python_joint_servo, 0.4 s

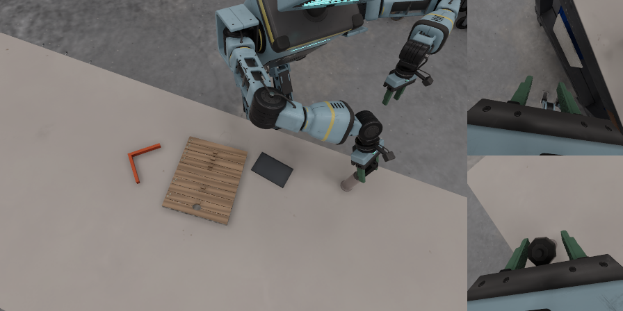R joints 131 14 -100 81 -105 63 -125, 660 -6 926, 51 17 -85, 30 -95 0, 62. L joints 149 63 -112 133 88 -80 -109, 434 270 927, 24 2 -97, 5 -100 0, 49. Torso joints 349. Base. Camera 788 -620 1811, -38 21 -90, 41 91 5
right.servo_j([2.281, 0.252, -1.751, 1.415, -1.841, 1.099, -2.176])
right.gripper.move(0.062)
left.servo_j([2.598, 1.100, -1.947, 2.313, 1.535, -1.392, -1.896])
left.gripper.move(0.049)
torso.move(0.349)
base.move(0.000, 0.000, 0.000)

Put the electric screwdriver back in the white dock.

right.servo_j([2.337, 0.296, -1.724, 1.506, -1.812, 1.153, -2.147])
